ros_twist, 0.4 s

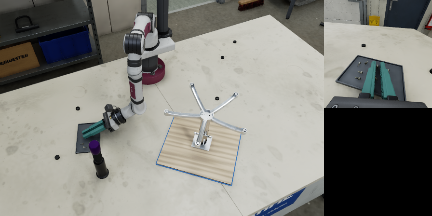R 249 -388 21, -12 -92 -37, -99 12 1, 11. Camera 1041 -421 1014, -59 28 -75, 43 90 0

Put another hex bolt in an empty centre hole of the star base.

twist: {linear: {x: 0.000, y: -0.001, z: -0.006}, angular: {x: 0.00, y: 0.00, z: 0.00}}
gripper: {position: 0.011}
